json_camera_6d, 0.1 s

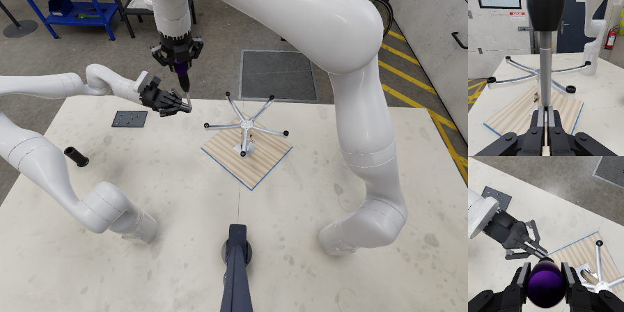R -154 -264 627, -14 21 97, 93 -32 20, 37. L -177 -174 787, 95 29 7, -22 84 -50, 2. Camera 1570, 0 -51 -86
{"right": {"position": [-0.154, -0.264, 0.627], "rotation": [-0.350, -0.924, 0.154, 0.926, -0.317, 0.203], "gripper": 0.037}, "left": {"position": [-0.177, -0.174, 0.787], "rotation": [0.204, -0.461, -0.864, -0.220, 0.838, -0.499], "gripper": 0.002}}

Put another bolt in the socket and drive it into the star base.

{"right": {"position": [-0.155, -0.265, 0.627], "rotation": [-0.349, -0.925, 0.149, 0.926, -0.317, 0.202], "gripper": 0.027}, "left": {"position": [-0.177, -0.175, 0.787], "rotation": [0.203, -0.461, -0.864, -0.222, 0.838, -0.499], "gripper": 0.001}}
